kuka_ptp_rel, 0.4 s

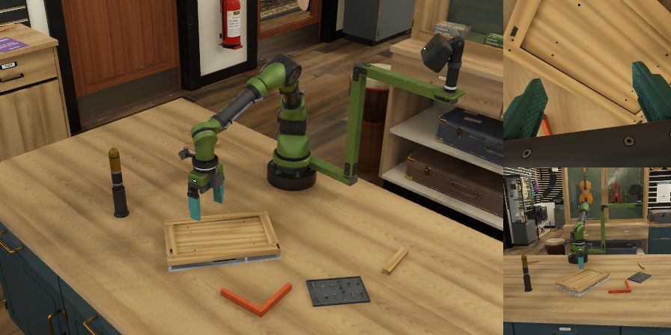R joints -36 34 -35 86 -2 79 -126, 459 95 143, 0 0 -100, -98 -19 0, 92. Camera 1329 1145 1051, -61 -61 -50, -71 70 0

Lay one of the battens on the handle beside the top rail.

PTP_REL {A1 -3.73, A2 -3.51, A3 2.39, A4 5.44, A5 0.01, A6 -3.24, A7 -0.37}
